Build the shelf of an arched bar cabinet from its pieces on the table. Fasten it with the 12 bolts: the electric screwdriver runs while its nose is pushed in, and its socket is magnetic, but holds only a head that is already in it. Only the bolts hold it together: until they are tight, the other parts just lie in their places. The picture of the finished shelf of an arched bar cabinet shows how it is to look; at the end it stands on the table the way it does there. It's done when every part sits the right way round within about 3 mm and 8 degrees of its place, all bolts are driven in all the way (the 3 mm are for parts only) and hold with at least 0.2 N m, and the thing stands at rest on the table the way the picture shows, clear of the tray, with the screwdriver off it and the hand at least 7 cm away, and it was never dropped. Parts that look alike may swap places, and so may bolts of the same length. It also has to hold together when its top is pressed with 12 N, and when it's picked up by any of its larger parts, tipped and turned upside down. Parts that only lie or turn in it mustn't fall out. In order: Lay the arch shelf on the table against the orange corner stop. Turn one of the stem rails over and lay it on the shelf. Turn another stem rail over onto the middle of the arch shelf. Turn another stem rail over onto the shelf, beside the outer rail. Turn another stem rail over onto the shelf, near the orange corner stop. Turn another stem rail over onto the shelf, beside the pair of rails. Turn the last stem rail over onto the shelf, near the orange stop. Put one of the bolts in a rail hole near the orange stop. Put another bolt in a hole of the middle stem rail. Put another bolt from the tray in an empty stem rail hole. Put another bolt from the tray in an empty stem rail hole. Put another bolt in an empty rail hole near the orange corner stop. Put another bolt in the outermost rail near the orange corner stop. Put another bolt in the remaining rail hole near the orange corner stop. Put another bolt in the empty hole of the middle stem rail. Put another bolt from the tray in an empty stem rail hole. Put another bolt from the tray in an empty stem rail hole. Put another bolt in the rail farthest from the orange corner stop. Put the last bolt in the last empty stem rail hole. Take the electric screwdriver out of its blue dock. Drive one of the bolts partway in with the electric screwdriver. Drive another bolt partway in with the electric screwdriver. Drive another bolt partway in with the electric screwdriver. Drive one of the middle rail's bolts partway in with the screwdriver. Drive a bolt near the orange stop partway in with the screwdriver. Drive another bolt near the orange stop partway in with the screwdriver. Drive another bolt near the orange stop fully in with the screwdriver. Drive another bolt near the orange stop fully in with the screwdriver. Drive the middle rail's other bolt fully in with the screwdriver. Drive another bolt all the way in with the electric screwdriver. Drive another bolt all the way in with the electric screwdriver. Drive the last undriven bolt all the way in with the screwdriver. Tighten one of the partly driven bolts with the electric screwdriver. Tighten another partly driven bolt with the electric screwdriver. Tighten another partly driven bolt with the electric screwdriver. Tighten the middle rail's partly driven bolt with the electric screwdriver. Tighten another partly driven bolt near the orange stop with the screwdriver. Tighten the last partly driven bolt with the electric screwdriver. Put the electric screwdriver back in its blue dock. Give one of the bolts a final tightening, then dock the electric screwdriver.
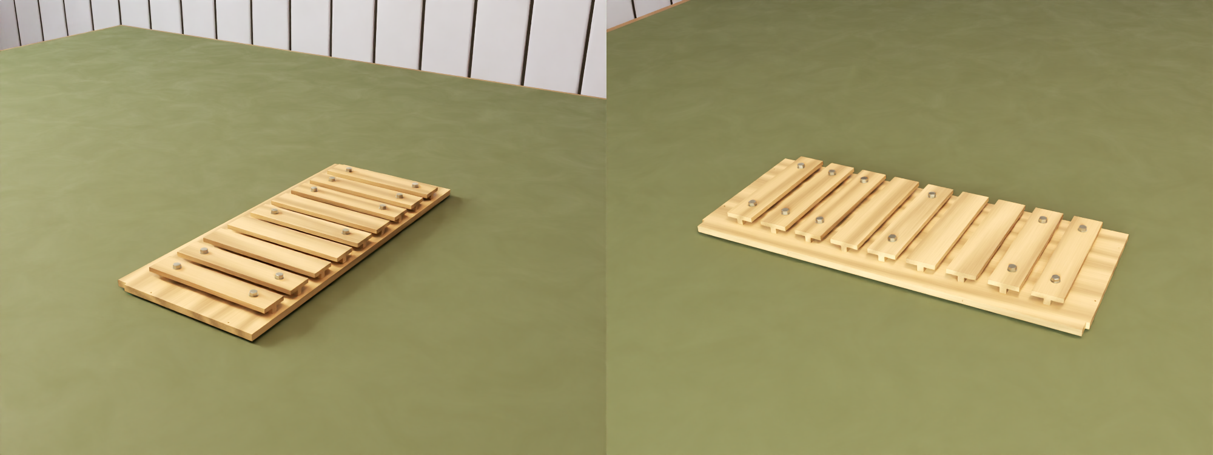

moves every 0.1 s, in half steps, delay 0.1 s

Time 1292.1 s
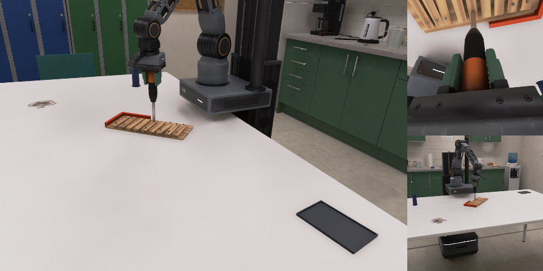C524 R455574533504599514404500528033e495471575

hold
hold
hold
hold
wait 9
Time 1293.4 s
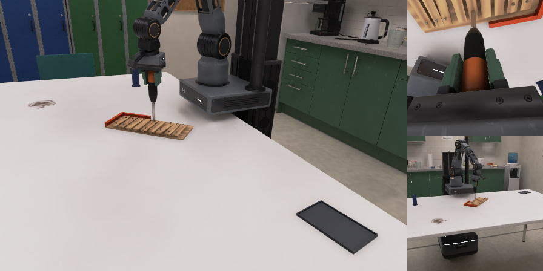C524 R455574533504599514404500528033e495471575

hold
hold
R501502502
R502496501
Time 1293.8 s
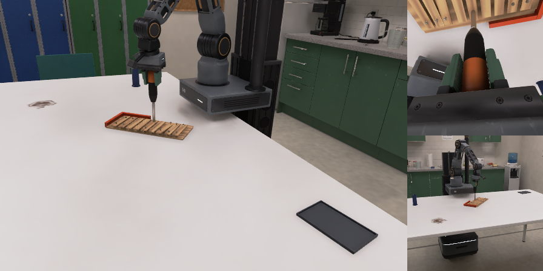C524 R455574533504599514404500528033e495471575

R506496500501500504500
R512500498502500508500
R515502495505500511500
R519502494506500513500
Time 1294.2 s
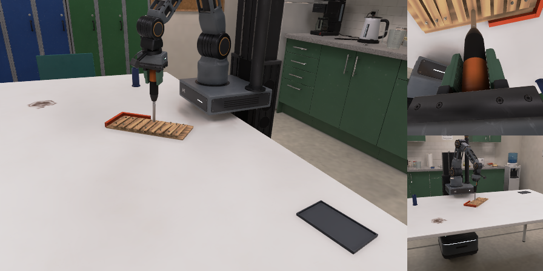C524 R457573532499599516404494528033e498471576

R522502495505500515500
R524504495505500515500
R524504495505500515500
R525504492505500515500
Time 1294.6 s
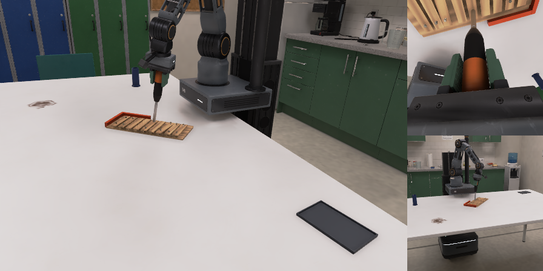C524 R462574531486597519406481527033e501470576

R525506494505500515500
R524506495507500515500
R522506495507500515500
R520506496506502513500
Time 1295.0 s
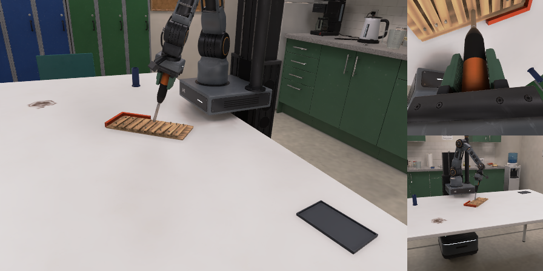C524 R467575529473594523409467526033e504470575

R520506496505502511500
R518506497504500511500
R516506497503500510500
R511504496504500507500
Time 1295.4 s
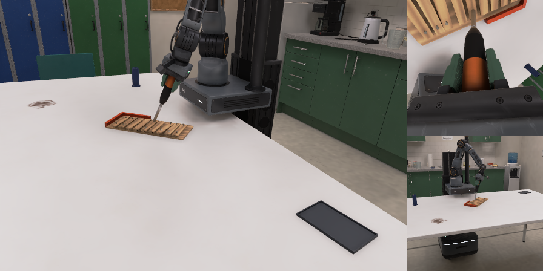C524 R471577528464590525413458525033e505471572

R508500498504500505500
R506496498
R502490501
R500486500
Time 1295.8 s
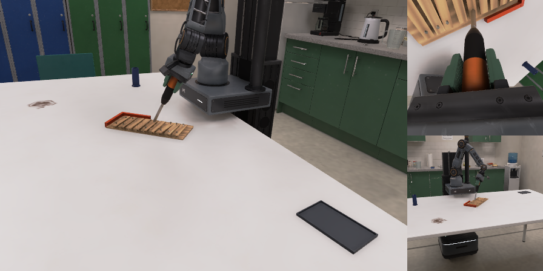C524 R472576528462589527414456525033e506471572

R500486500
R500486500
R499478498499500498500
R499470498498500494500
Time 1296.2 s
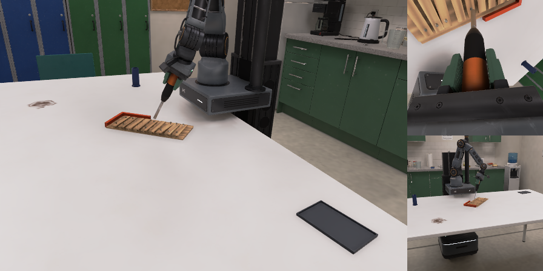C524 R472573528463589527413456525033e507470574

R498472499495500485500
R496476499493500477500
R493480498491500469500
R491484497489500464500
